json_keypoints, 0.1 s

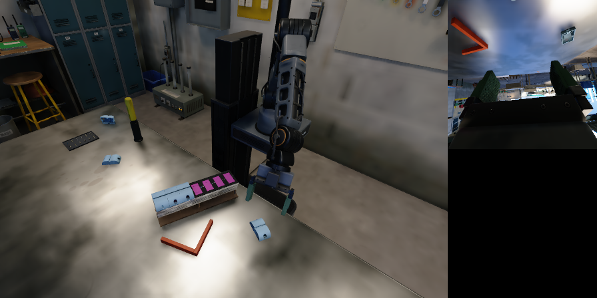R 311 -459 953, 14 -56 -81, 97 25 -1, 94. Base. Camera 484 -862 1476, -50 60 -62, 76 65 2
{"arm": {"points": [294.6, -391.8, 1050.8, 255.9, -473.4, 953.5, 366.4, -445.4, 952.8]}, "base": [0.0, 0.0, 0.000]}

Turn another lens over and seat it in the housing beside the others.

{"arm": {"points": [303.0, -384.1, 1031.8, 251.4, -458.2, 934.4, 365.0, -448.8, 933.7]}}
